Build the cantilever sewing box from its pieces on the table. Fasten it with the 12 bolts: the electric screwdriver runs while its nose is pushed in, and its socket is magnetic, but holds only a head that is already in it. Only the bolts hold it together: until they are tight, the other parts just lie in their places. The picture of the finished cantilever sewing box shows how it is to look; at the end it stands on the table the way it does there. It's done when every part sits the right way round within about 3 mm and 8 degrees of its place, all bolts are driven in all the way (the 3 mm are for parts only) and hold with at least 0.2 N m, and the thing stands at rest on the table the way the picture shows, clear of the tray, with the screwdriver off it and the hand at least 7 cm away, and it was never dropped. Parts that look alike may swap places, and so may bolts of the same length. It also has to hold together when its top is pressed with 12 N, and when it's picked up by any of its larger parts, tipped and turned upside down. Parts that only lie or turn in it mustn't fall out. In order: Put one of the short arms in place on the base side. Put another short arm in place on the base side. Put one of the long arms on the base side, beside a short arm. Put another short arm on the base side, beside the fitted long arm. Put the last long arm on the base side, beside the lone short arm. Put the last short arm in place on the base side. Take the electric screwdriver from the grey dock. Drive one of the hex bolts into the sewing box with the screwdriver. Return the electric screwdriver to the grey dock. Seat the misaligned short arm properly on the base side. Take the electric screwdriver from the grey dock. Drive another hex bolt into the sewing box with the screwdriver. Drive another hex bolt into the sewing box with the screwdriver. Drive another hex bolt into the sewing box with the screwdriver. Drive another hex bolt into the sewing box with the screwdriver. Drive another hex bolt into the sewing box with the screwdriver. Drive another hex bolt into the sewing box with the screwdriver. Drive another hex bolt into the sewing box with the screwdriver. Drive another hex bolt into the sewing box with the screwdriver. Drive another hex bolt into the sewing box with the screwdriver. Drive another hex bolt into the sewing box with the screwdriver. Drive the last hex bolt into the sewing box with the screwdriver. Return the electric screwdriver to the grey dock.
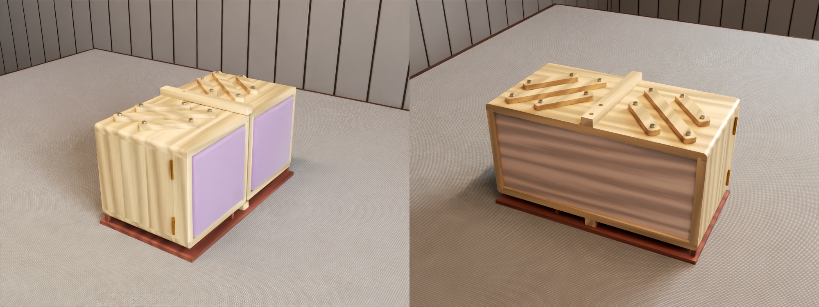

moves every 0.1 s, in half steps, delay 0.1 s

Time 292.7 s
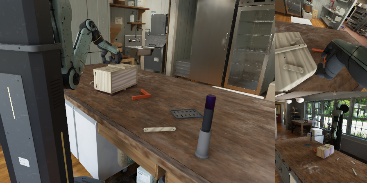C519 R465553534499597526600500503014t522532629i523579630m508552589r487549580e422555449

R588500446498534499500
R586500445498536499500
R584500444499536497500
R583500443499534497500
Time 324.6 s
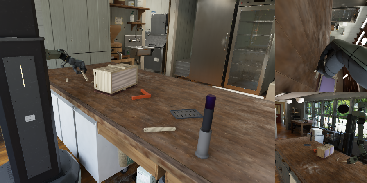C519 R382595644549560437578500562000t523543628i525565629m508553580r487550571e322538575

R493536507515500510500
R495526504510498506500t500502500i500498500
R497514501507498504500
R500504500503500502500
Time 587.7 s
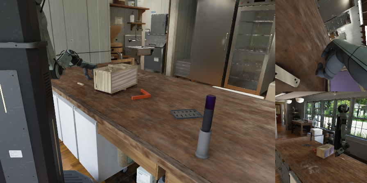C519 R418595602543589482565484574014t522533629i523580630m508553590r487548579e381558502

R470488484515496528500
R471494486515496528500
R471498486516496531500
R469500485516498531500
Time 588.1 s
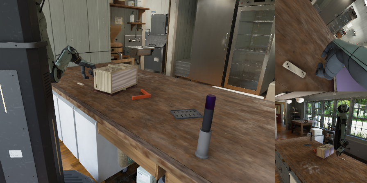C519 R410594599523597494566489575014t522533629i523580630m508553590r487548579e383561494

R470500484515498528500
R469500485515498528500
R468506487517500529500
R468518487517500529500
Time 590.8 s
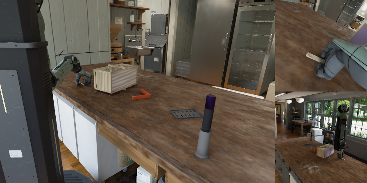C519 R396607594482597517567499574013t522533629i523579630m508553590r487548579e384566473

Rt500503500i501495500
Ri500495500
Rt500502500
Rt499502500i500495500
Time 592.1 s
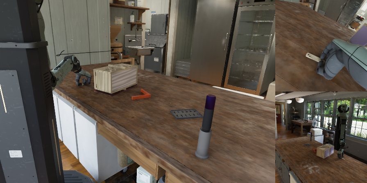C519 R396607594482597517567499574003t523539628i525569630m508553584r487548575e384566473

hold
Rr500501498
Rm500500499r500501499
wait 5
R500500500
R500498500
R500490500
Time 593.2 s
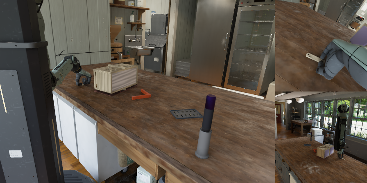C519 R396607594482597517567499574003t522539628i524569631m508553580r487550571e384566473

R500480500
R499476502t501504499i501496499
R499480502
R500486500
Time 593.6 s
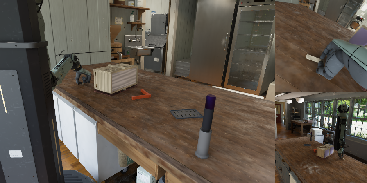C519 R396603594482597518567499574003t522539629i524569631m508553580r487550571e384566474

hold
hold
R500500500
hold
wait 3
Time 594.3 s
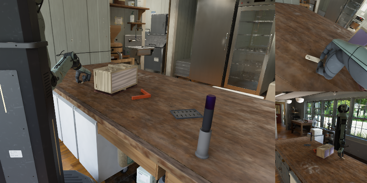C519 R396602594482597517567499574002t523539629i525568631m508553580r487550571e384565474

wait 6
Ri500497498
hold
hold
hold
hold
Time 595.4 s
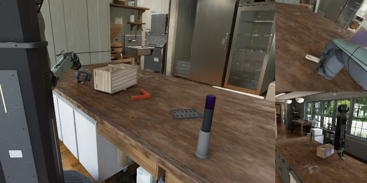C519 R396602594482597517567499574002t523539629i524568631m508553580r487550571e384565474

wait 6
R500496500497500498500
R500488500493500493500
R500480500487498487500
R501474498481498481500
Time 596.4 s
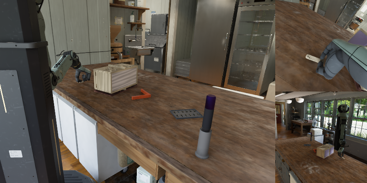C519 R396600593485598514567500574002t523539629i524568631m508553580r487550571e384565476

R503472499480498476500
R503476499478498475500t500504498
R503484499476498474500
R503492499475498472500
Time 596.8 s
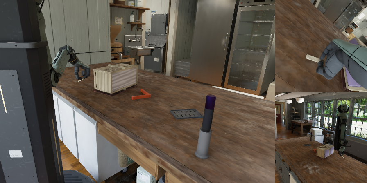C519 R398594593503600498566499575002t523539629i524568631m508553580r487550571e383564484

R503498499476498474500
R503498499476498474500
R504496498476498474500
R504492498476498474500
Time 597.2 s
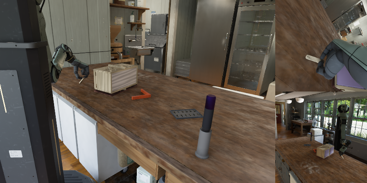C519 R399593591524595480564500576002t523539629i524569631m508553580r487550571e380561493

R502492497478498472500
R502492497479498473500
R502492497478498475500
R504494498476498474500
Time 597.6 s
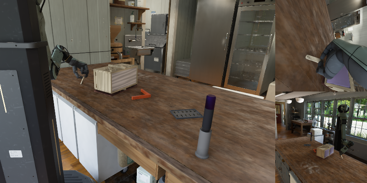C519 R401591590543584466563499577002t522539629i524569631m508553580r487550571e377559500

R504494498478498472500
R504494498479498473500
R502494497479498473500
R503492495479498473500
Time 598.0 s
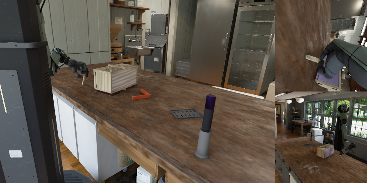C519 R402589589559566454562499578002t523539629i524569631m508553580r487550571e373556506

R506492494479498473500
R505492496479498473500
R505492496478498472500
R505492496478498472500
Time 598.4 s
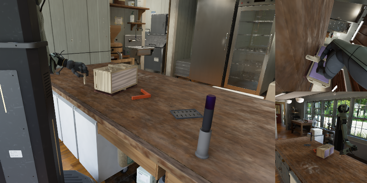C519 R404586587572543445561499579002t522539629i524569631m508553580r487550571e370553510

R505496496480498476500
R505502496483498478500
R498514499490498486500
R491530504
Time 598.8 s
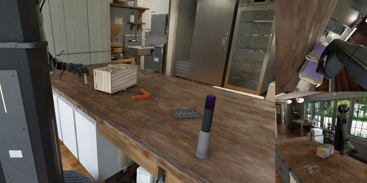C519 R405585587579521442560500580002t522539629i524569631m508553580r487550571e368550514

R480530513505500508500
R473524521513500517500
R470518521518500523500t501504498
R474518519521500527500
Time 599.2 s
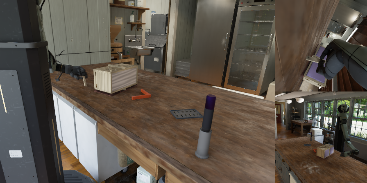C519 R400591590577530443559500580002t522539629i524569631m508553580r487550571e365547518

R478524517521500530500
R482528514521500530500
R485530512521500527500
R486532510521500527500
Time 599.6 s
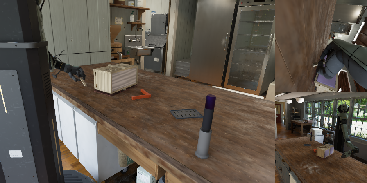C519 R395598594568554450560500580002t523539629i524569631m508553580r487550571e366549516

R490530508518500523500t500503499i501496498
R494526506514500518500t499501500
R496516502507500511500
Ri500499500
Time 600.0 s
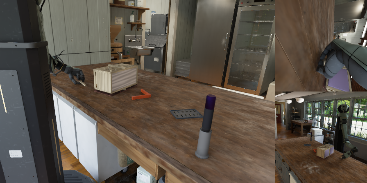C519 R392605596558570457560500580000t523543627i525565629m508553580r487550571e368552512

R500500500t500501500i500499500
Ri500498500
Rt500502500
hold
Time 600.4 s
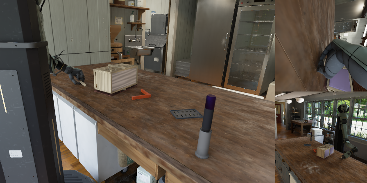C519 R392605596557570458560500580000t523544628i525563629m508553580r487550571e369552512

Rt500501500i500500501
Rt500493502i499509502m500500503r500499503
Rt500487500i498517501r500499506
Rt500483501i497521500m500500509r500499507
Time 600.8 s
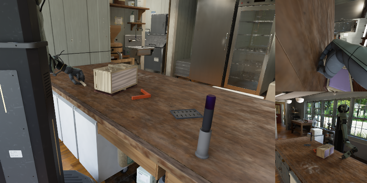C519 R392605596557570458560500580000t523541629i525568631m508553581r487549573e369552512

Rt500488501i498516500r500499505
Rt500493501i499508500
Rt500497500r500500501
hold
